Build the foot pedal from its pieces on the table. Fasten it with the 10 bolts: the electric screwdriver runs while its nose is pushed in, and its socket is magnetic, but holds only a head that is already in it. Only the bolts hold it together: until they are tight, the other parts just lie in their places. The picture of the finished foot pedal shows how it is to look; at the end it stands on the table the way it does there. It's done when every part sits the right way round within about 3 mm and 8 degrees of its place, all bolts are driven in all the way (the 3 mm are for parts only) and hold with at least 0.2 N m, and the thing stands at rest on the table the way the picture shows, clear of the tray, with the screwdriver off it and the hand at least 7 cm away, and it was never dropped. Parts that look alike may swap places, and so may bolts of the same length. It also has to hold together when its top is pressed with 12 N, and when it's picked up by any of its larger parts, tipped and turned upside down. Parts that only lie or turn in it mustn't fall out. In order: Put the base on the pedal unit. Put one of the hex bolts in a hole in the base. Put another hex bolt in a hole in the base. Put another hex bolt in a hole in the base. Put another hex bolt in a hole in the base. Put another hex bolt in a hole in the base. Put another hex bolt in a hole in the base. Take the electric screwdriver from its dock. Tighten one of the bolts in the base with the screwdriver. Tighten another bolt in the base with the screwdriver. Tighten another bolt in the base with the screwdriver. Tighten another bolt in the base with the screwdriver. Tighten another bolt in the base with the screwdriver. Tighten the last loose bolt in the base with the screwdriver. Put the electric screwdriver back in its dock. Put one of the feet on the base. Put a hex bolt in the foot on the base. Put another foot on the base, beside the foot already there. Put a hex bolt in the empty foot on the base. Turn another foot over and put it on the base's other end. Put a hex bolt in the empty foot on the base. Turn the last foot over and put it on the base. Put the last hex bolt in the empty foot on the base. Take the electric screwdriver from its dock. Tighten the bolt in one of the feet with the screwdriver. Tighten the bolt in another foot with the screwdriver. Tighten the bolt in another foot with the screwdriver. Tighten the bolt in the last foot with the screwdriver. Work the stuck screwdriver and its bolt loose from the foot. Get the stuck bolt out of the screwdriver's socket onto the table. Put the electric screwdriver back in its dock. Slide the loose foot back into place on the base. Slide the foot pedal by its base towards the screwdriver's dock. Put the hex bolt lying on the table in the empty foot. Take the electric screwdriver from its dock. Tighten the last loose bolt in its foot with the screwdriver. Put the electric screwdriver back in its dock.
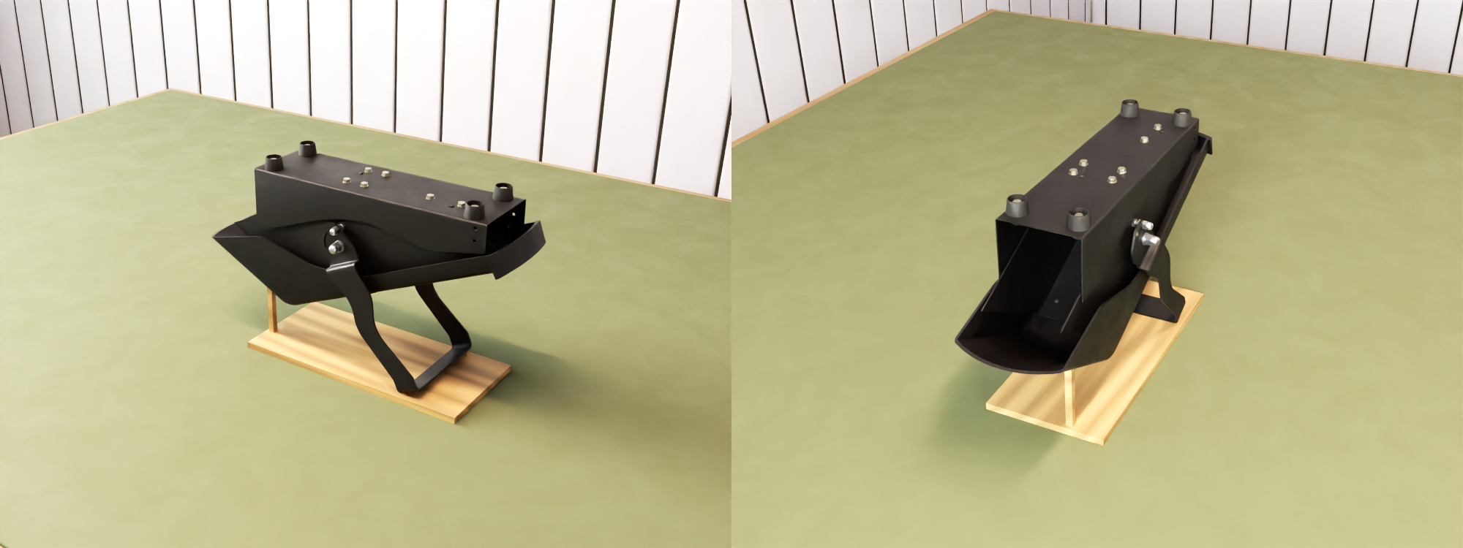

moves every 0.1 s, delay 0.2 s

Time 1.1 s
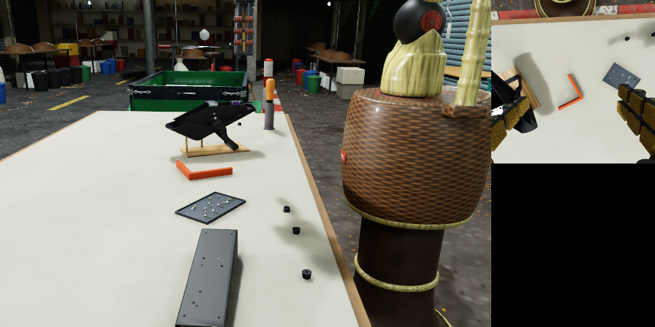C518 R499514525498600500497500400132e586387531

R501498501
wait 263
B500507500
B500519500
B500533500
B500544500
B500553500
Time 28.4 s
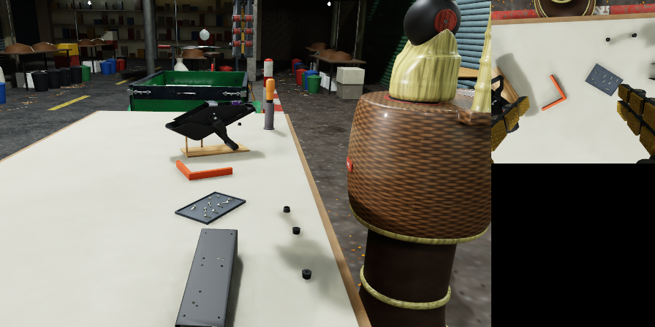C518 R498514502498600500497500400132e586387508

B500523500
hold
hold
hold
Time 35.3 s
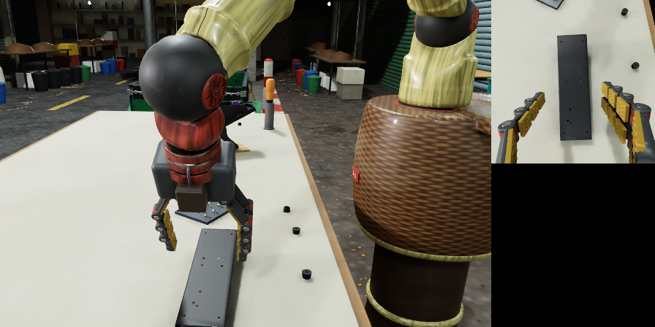C518 R482574383504590543600499493092e544456418

R503527502
R502522501
R501516500
R501510501
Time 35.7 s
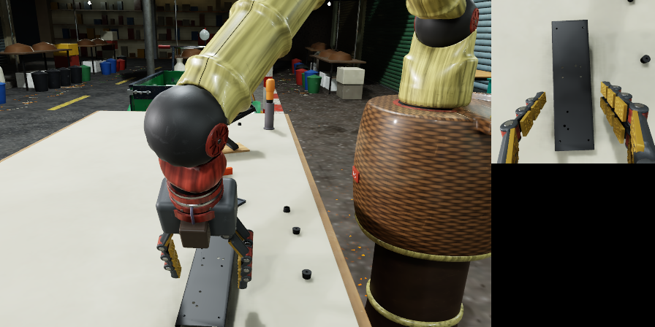C518 R483586383504590543600498493085e542464416

R501505502
hold
hold
R501498501
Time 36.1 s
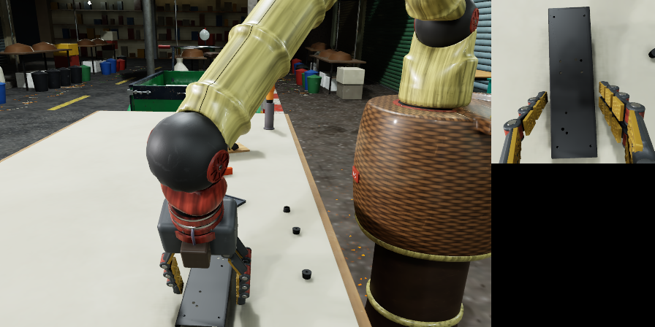C518 R483591383504590543600499493084e542468415

R501498501500500500466
hold
hold
hold
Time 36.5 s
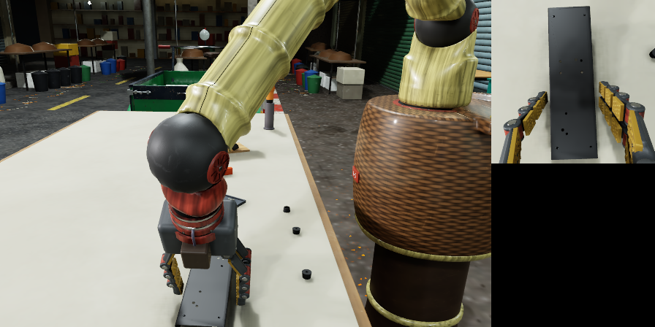C518 R483591383504590543600499493084e542468415

hold
hold
hold
hold
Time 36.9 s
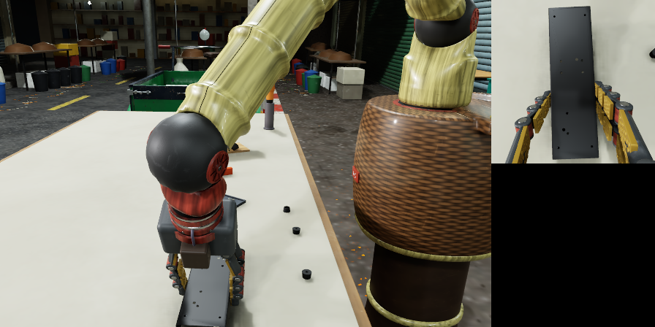C518 R483591383504590543600499493066e541468415

hold
hold
hold
hold
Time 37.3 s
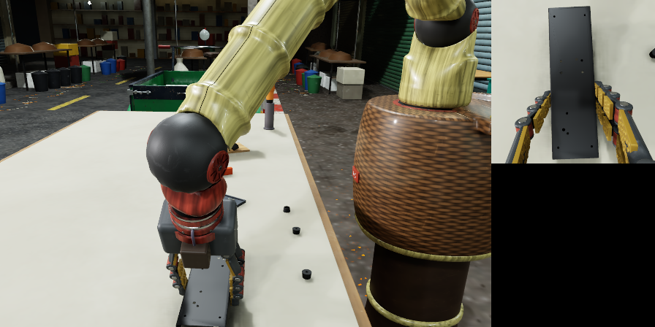C518 R483591383504590543600499493066e541468415

hold
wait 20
R501497501
R501492502
R501485505500502501500
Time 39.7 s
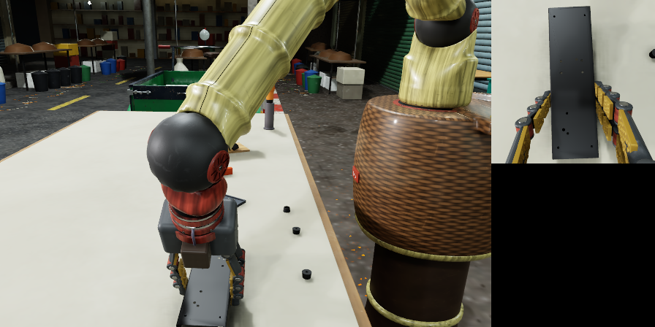C518 R483591383504590543600499493066e541468415

R501477513500508501500
R502472523500515500500
R501471535499524500500
R501472545499532500500
